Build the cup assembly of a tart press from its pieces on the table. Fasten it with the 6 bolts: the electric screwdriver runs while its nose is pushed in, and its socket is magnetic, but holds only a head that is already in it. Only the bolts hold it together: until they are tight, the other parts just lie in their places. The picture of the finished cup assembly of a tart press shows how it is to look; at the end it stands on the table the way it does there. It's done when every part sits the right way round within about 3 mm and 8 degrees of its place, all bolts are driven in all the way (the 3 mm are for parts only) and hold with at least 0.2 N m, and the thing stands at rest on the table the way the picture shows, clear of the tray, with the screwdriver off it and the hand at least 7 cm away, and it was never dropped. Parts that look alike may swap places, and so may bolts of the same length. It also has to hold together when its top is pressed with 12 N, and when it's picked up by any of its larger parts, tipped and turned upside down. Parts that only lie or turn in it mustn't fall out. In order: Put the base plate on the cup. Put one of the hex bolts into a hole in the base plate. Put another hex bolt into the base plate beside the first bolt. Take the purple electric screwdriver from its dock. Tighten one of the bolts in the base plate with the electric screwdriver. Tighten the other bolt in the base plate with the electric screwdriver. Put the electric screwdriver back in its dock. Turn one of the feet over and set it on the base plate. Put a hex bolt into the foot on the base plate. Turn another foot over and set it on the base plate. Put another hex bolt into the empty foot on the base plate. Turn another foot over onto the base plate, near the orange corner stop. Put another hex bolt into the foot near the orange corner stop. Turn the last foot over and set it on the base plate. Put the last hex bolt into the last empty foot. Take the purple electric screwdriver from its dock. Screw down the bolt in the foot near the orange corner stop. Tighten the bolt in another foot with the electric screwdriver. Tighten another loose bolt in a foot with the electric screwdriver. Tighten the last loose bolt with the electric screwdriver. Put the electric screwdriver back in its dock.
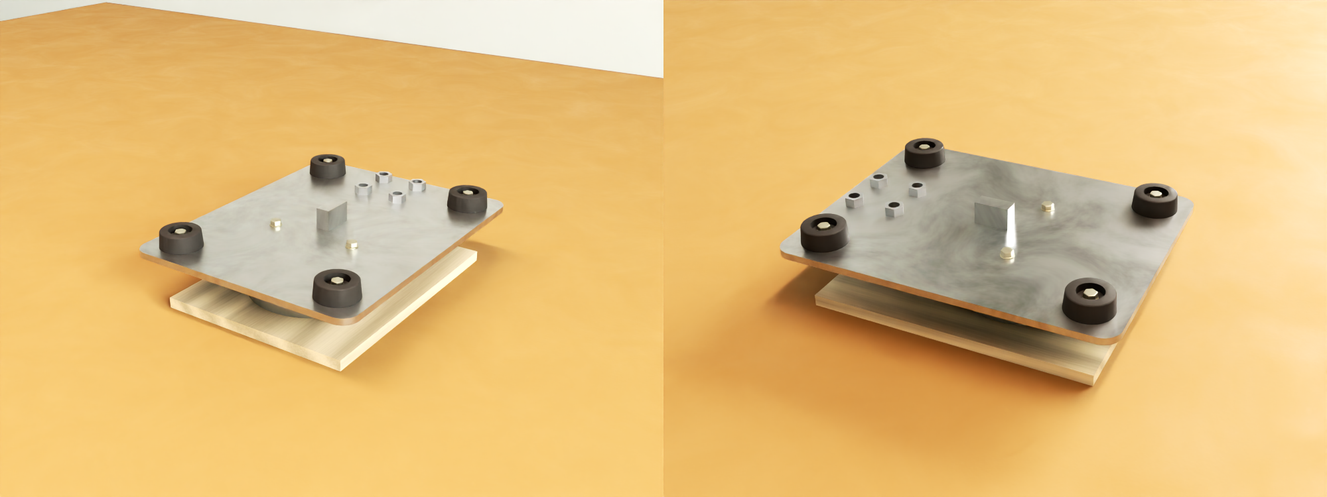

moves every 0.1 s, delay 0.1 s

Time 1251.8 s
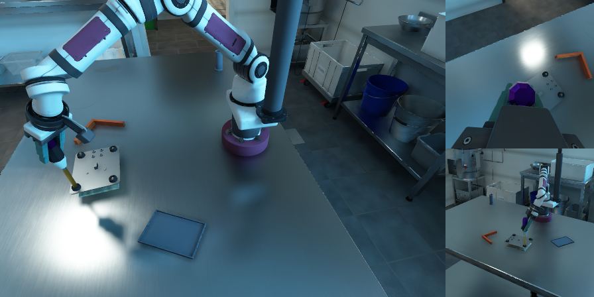C543 R393608357453587517536502593033

R500503500
hold
hold
hold
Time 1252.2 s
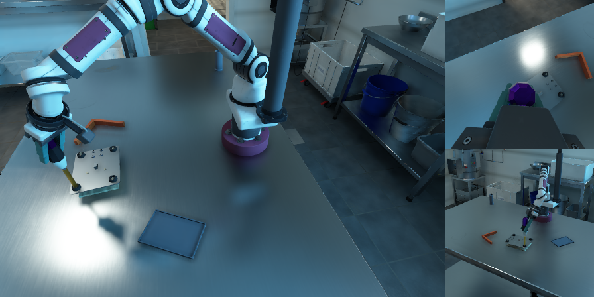C543 R393608357453587517536501593033

R500504500
hold
hold
hold
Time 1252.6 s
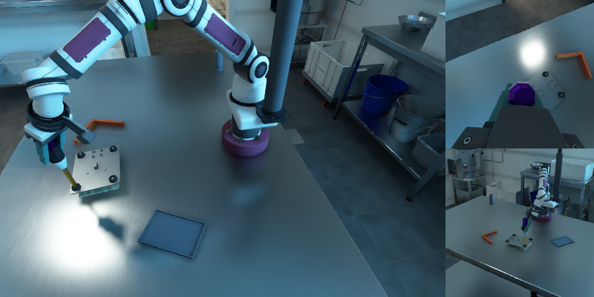C543 R393608357453587517536501593033

hold
hold
hold
hold
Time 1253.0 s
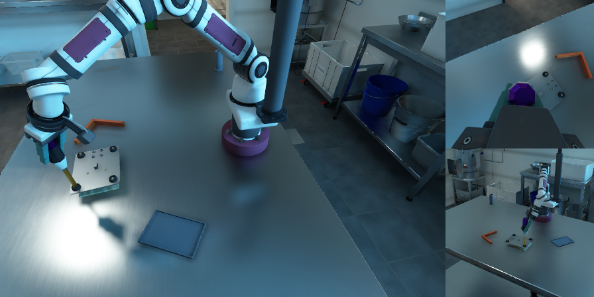C543 R393608357453587517536501593033

hold
hold
R499503501
hold
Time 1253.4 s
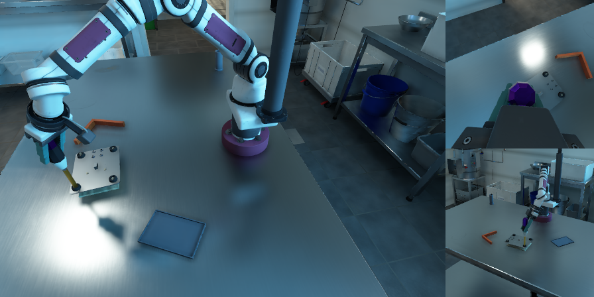C543 R393608357453587517536501593033

hold
R500503500
hold
hold
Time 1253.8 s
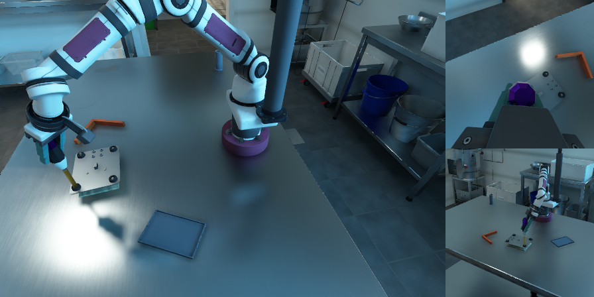C543 R393609357453587517536502593033

hold
hold
hold
R500503500
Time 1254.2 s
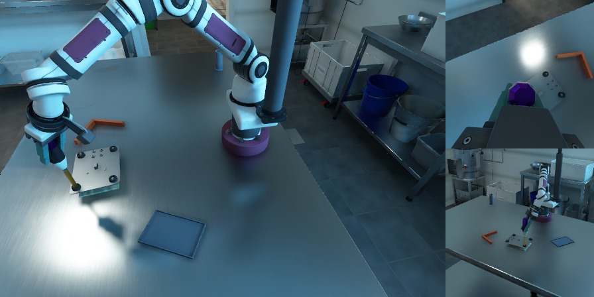C543 R393609357453587517536502593033

hold
hold
hold
hold
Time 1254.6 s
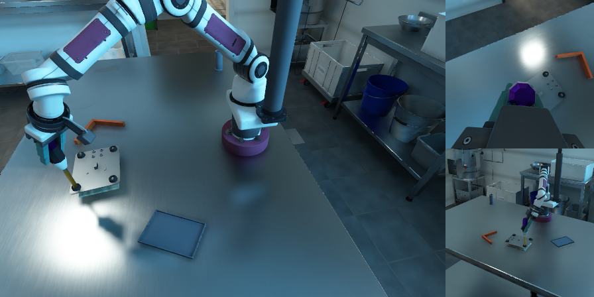C543 R393609357453587517536501593033

hold
R500503501
hold
hold
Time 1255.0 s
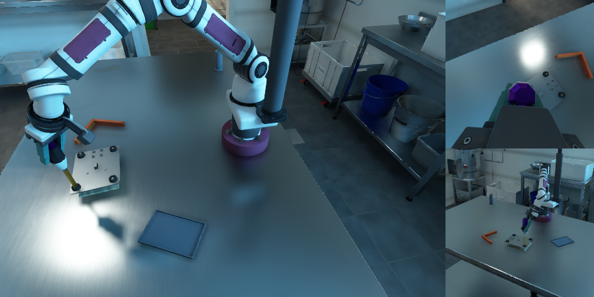C543 R393609357453587517536502593033

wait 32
R500502500
R500500500
R500497501
R500496501
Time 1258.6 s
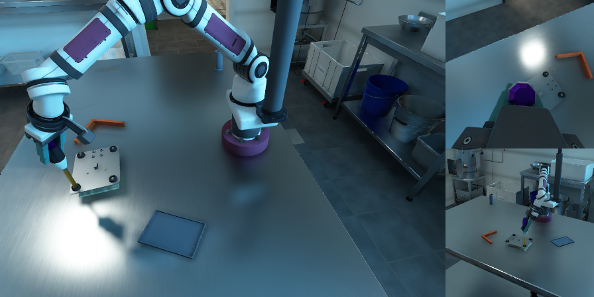C543 R393608357453587517536502593033

R500494500
R500491500
R500489500
R499492501
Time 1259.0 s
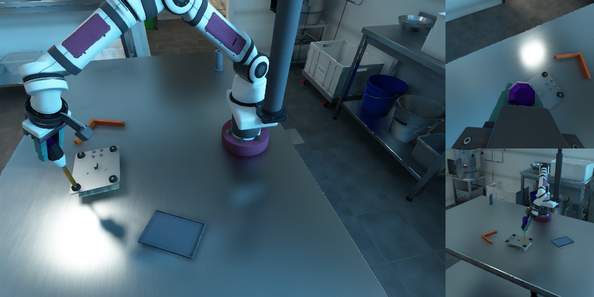C543 R393606358453587517536502593033

R498493504
R495492510
R491492518
R487493528
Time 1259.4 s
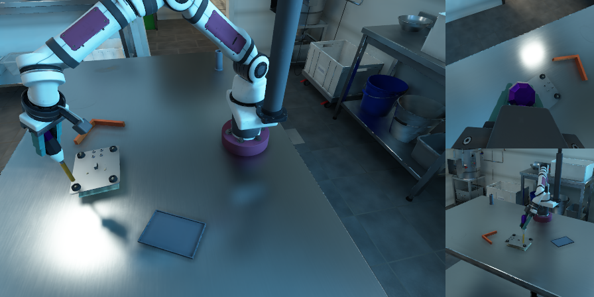C543 R392603360453587517536502593033

R484494535
R482495541
R481496543
R481498540
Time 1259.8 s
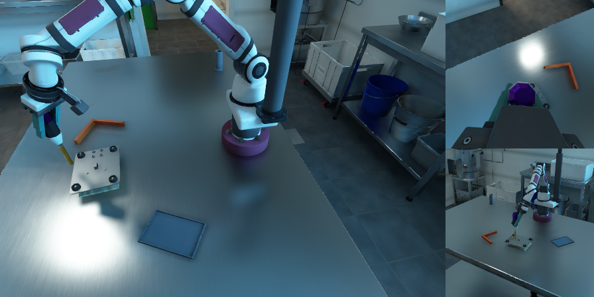C543 R385601375453587516536502593032

R483500535
R488502528
R492502519
R496503510
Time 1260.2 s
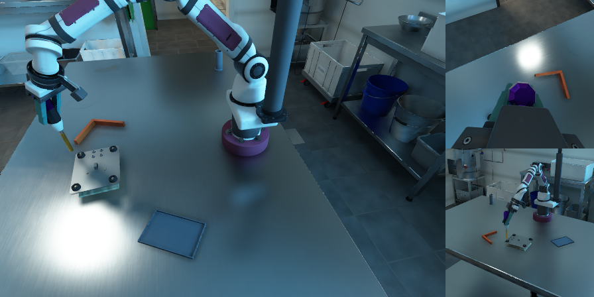C543 R378602389453587517536502593032

R498502504
hold
hold
hold
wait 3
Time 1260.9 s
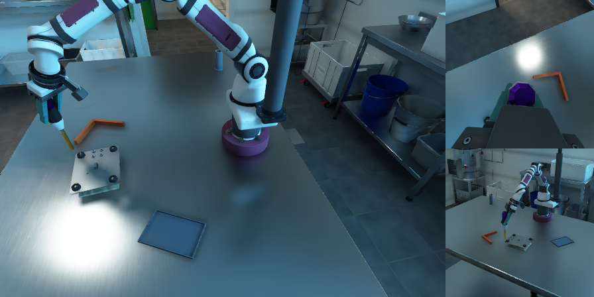C543 R377603390453587517536502593032

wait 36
R502500500
R504500499
R507500499
R510500498
R510501498
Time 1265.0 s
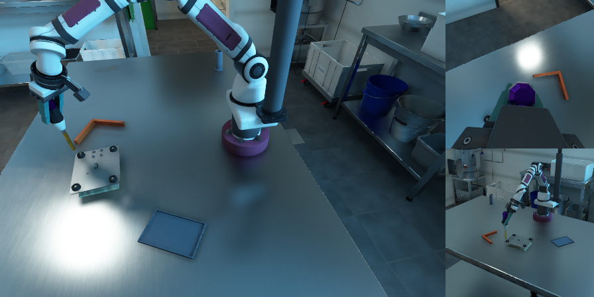C543 R379603390453587517536502593032

R509503498
R507503499
R503502499
hold
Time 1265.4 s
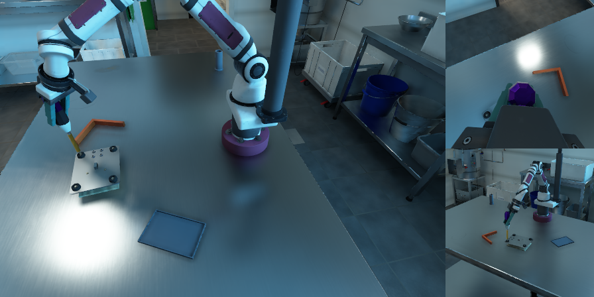C543 R383605390453587517536502593032

R500500500
hold
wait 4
R501500500
R501502500
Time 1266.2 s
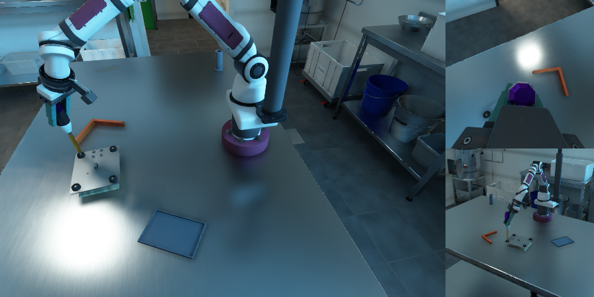C543 R383605390453587517536502593032

R501503500
R500502500
hold
R499500499
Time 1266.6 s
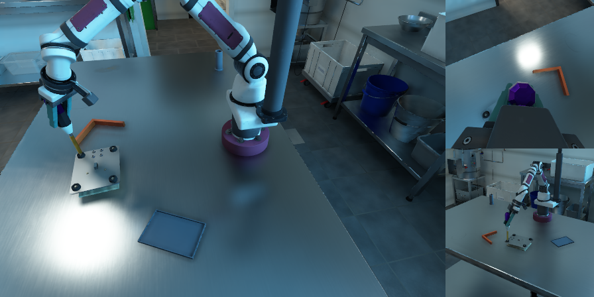C543 R383606390453587517536501593032

hold
R499500499
R500500499
R500501499
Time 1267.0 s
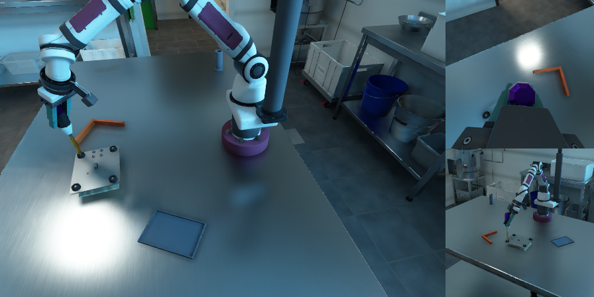C543 R382606389453587517536501593032

hold
R500501500
hold
hold
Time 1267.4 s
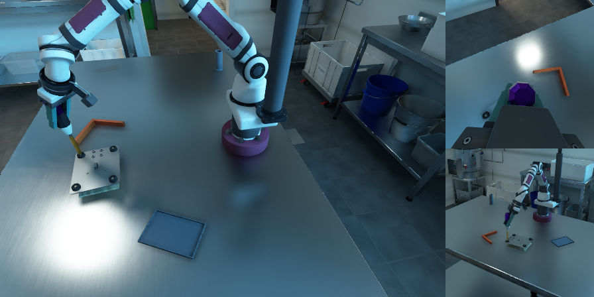C543 R383606389453587518536501593032

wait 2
R499500499
hold
R499500498
R501500499
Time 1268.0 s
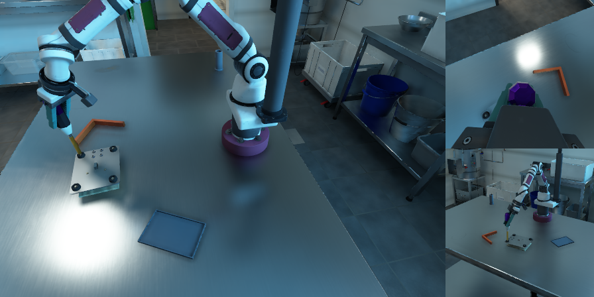C543 R382606389453587517536501593032

hold
R502500500
R501501501
hold
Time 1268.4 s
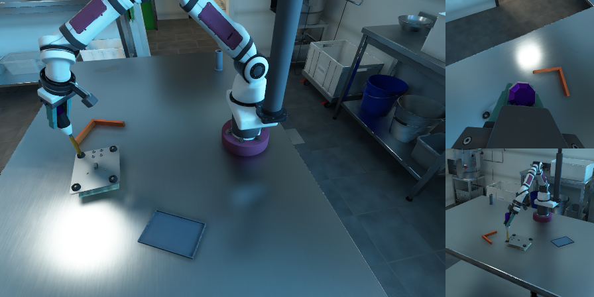C543 R383606389453586518536501593032

R499500501
R498500501
R498500500
R498499499
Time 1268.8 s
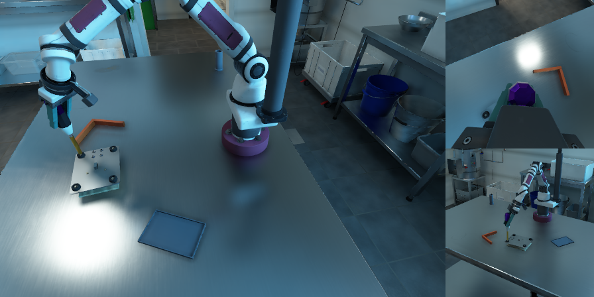C543 R383607390453587517536501593032

hold
R500498499
R501498499
hold
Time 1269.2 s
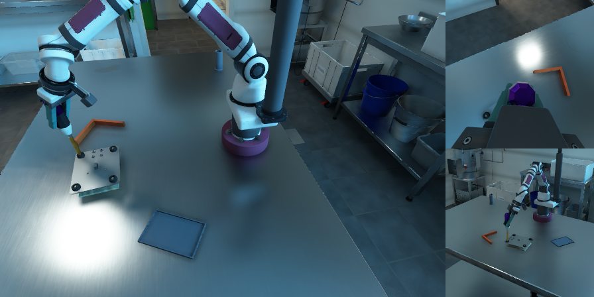C543 R382607389453587517536501593032

R501499500
R501499501
hold
R500500501
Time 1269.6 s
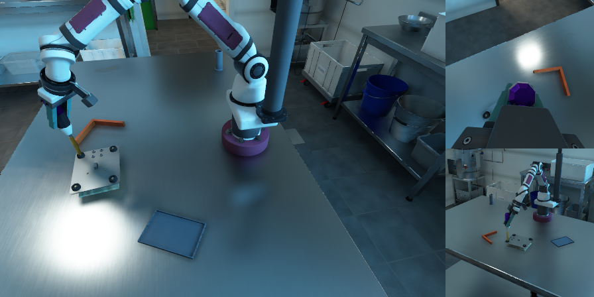C543 R383607389453587517536502593032

R500500500
hold
hold
hold
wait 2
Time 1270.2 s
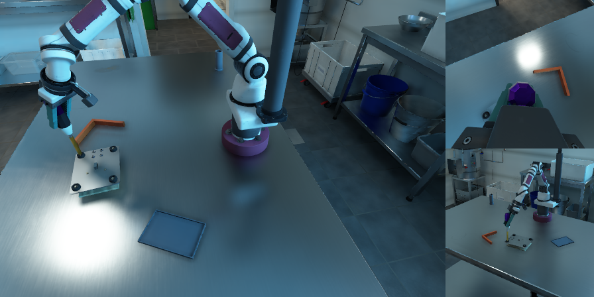C543 R383607389453587517536502593032

hold
R500500500
R500502500
R500503500
R501505500
hold
R500504501
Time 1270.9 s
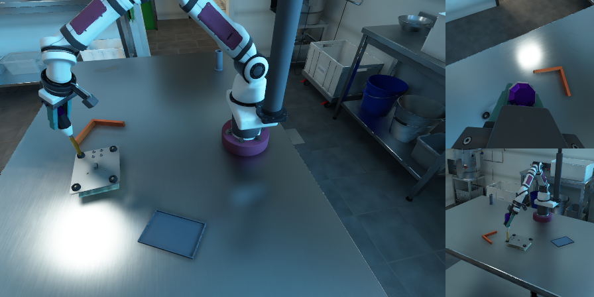C543 R383608389453586517536502593032

R500504501
hold
hold
hold
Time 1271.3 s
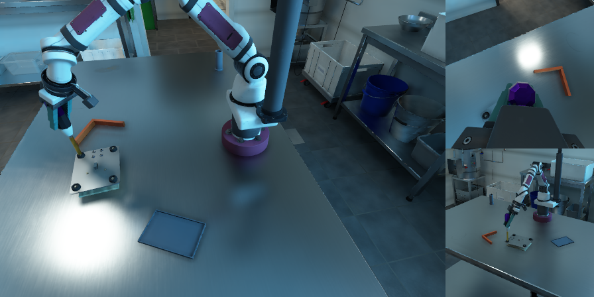C543 R382608389453587517536502593032

hold
hold
hold
R500501500
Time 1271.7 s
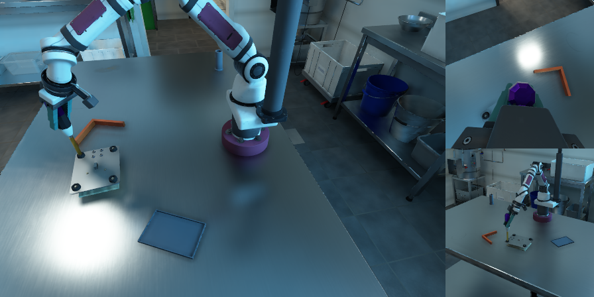C543 R382608389453587517536502593032

R500500500
R500499500
R500499500
hold
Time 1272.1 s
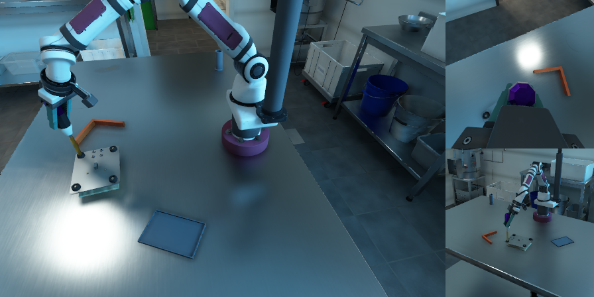C543 R382607389453587517536502593032

hold
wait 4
R500502500
R500503500
hold
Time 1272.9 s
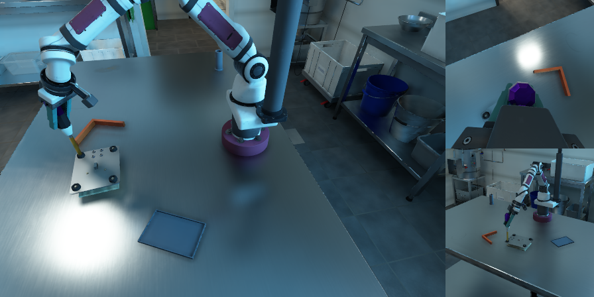C543 R382607389453587517536502593032

R500503500
hold
R500503500
hold
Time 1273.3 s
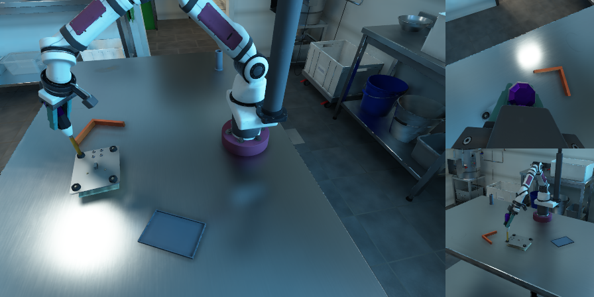C543 R382608389453587517536501593032

R500503501
hold
R500504500
hold
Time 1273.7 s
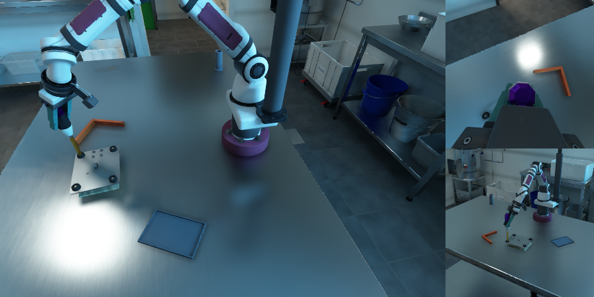C543 R382608389453587517536502593032

R500503500
hold
hold
R500504501
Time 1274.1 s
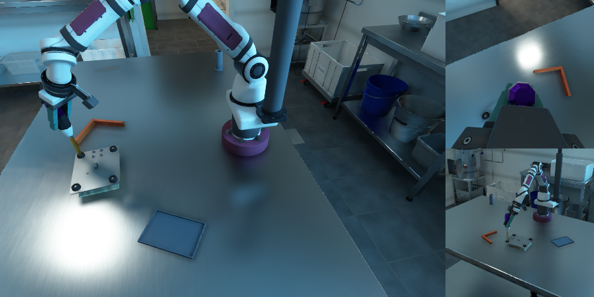C543 R382608389453587517536501593032

hold
hold
hold
hold
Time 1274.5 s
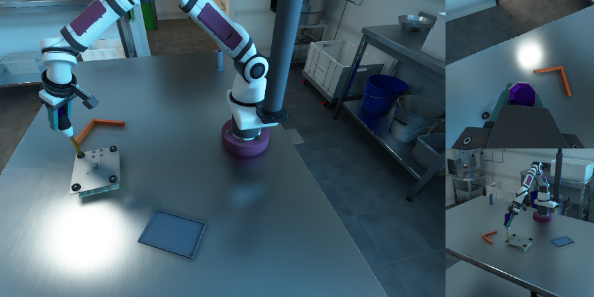C543 R382608389453587517536502593032

R500504500
hold
hold
hold
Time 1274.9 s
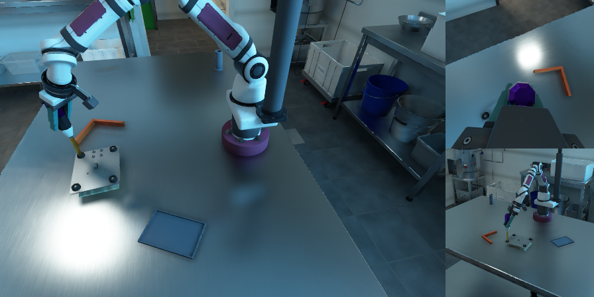C543 R382608389453587517536501593032

hold
hold
hold
hold
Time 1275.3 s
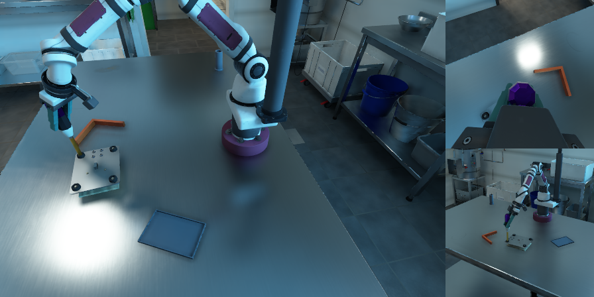C543 R382608389453587517536501593032

hold
hold
hold
R500504500
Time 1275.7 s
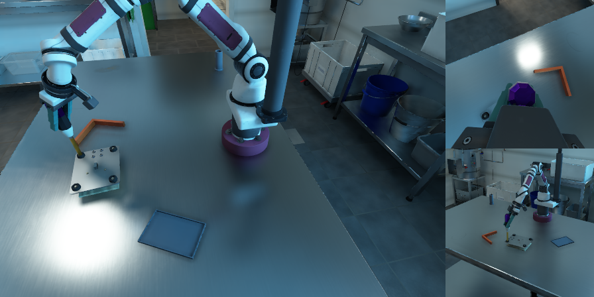C543 R382609389453587517536501593032

hold
hold
R500504501
hold
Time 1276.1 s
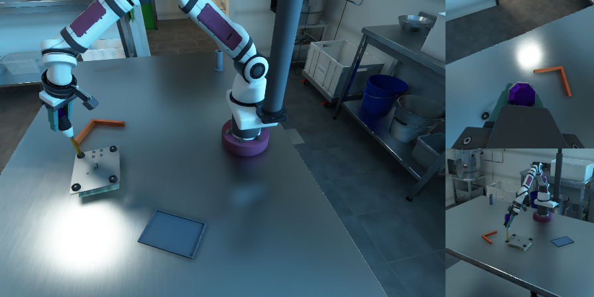C543 R382609389453587517536501593032

hold
R500504500
hold
hold
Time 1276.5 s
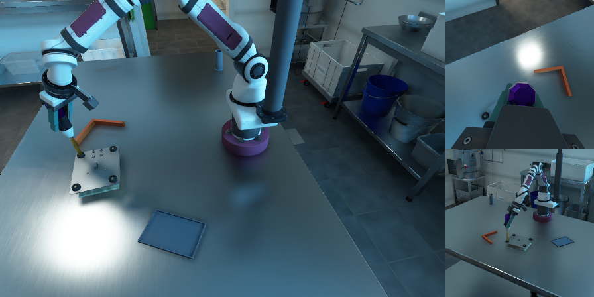C543 R382609389453587517536501593032

hold
R501505501
hold
R500504500
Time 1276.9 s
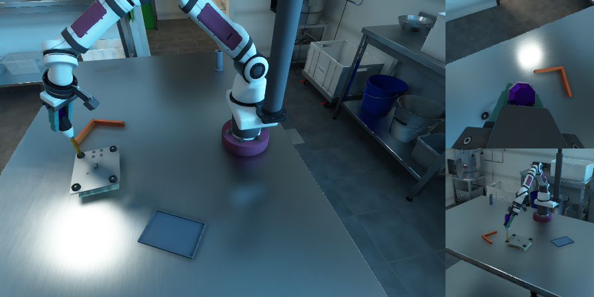C543 R383609389453587516536502593032

R500504500
hold
hold
hold
